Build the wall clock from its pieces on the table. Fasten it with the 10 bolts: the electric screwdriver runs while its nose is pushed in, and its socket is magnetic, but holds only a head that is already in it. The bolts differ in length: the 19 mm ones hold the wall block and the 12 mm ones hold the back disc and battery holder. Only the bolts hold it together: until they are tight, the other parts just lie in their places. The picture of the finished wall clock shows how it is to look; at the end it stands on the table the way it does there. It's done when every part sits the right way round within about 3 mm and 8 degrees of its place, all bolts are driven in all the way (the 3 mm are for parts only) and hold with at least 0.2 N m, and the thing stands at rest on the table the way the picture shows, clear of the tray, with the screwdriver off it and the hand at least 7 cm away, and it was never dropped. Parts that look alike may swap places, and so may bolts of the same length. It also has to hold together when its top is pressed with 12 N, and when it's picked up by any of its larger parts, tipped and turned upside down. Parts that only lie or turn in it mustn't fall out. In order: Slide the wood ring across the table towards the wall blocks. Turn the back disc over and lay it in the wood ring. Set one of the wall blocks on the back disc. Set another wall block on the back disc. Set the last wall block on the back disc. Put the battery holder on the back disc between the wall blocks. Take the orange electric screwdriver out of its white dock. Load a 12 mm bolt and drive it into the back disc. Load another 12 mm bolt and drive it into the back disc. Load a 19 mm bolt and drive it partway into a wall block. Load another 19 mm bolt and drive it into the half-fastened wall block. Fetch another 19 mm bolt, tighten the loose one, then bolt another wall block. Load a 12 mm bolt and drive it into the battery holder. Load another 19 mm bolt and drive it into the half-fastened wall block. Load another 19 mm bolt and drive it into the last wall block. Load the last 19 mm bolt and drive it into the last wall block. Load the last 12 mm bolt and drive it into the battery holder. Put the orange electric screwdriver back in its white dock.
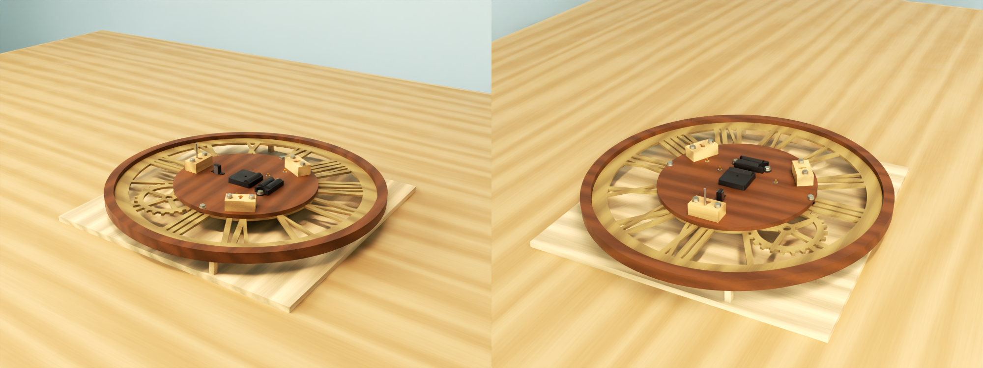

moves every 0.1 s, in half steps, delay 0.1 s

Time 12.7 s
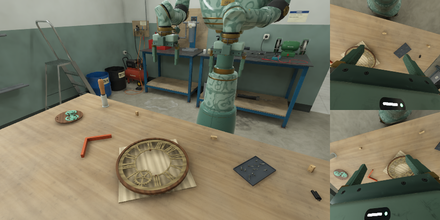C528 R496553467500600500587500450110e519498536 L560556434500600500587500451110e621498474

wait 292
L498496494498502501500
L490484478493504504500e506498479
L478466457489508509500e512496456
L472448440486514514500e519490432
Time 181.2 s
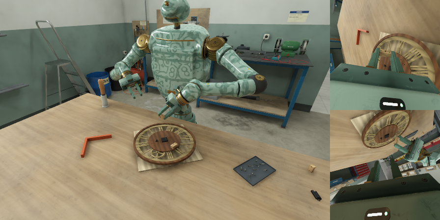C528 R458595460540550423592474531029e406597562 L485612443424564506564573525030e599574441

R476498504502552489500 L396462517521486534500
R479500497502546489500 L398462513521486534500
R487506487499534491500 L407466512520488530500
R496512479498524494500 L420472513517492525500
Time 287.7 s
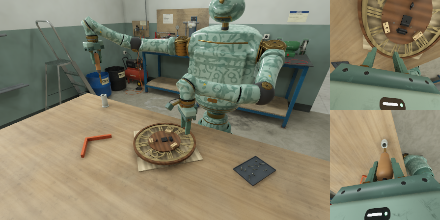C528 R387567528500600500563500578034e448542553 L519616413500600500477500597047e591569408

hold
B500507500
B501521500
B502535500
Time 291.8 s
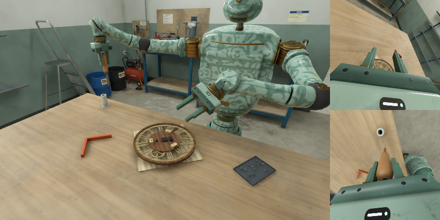C528 R402567518500600500562500578034e463542543 L511574383412531463453457577047e630563387

L507456496449534524500e542488491
L514474510445538515500
L524494522444542506500e542488494
L532520529446544498500
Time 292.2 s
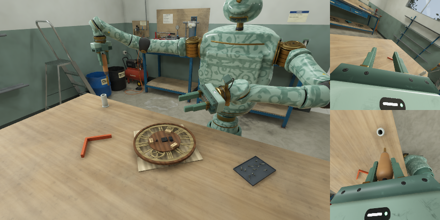C528 R402567518500600500562500578034e463542543 L512566383403507478477481595047e637561386

L542544530446546488500
L553570529447546478500
L566588523450546471500e540482499
L577602514452544465500e539490501
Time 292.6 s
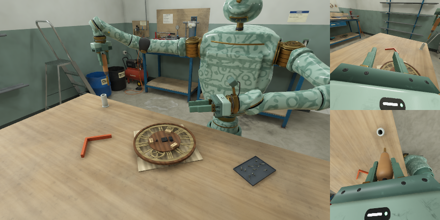C528 R402567518500600500562500578034e463542543 L522577390402515512515525596047e648557385

L587612507456540455500e534488501
L595610502459538450500e529486500
L600600498464536450500e524484501
L602592494467532447500e517484501
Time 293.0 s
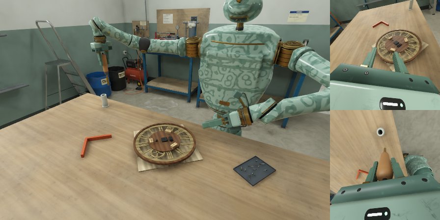C528 R402567518500600500562500578034e463542543 L540600391419551528552541575047e655555385

L600578488471528445500e512484499
L600564477472522447500e509484499
L597554469474516450500e507486500
L593542462475510452500e507488500
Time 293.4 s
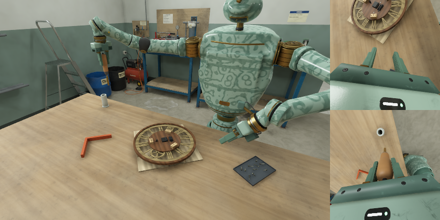C528 R402567518500600500562500578034e463542543 L559614389446580527576532557047e658552385

L589532460476506456500e504488499
L580522458478504460500e504490499
L573514461481500465500
L562506466483498471500e503492501
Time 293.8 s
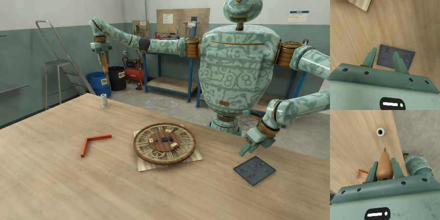C528 R402567518500600500562500578034e463542543 L579622379479597512587513548047e660549386

L552502470485498474500
L542502477488498479500e500496500
L531500482490498485500
L521498488493498490500
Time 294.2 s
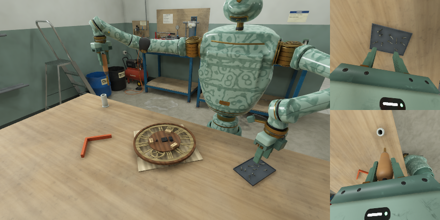C528 R402567518500600500563500578034e463542543 L589623374495600503587503549047e661549386

L513498494
L503498498499500498500
hold
hold
